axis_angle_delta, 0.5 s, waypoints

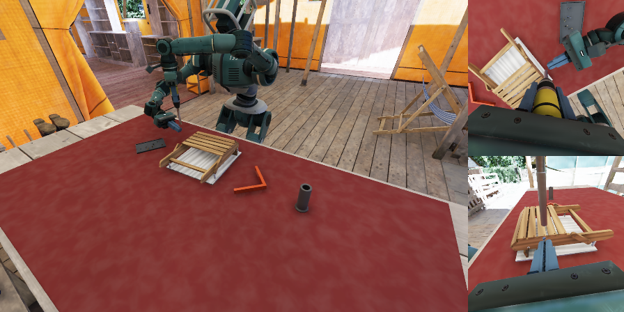R 475 -44 109, 0 95 -31, 98 5 17, 2. L 474 -21 275, 0 0 -100, -71 -71 0, 34. Base. Camera 1087 734 598, -67 -48 -57, -57 82 -2

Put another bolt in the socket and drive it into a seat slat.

right position: 1.5 -2.2 0.0; rotation: 0.65 0.73 -0.20 13.8; gripper: 0.3
left position: 1.1 -2.9 -0.7; rotation: -0.36 -0.93 -0.01 0.3; gripper: 0.0
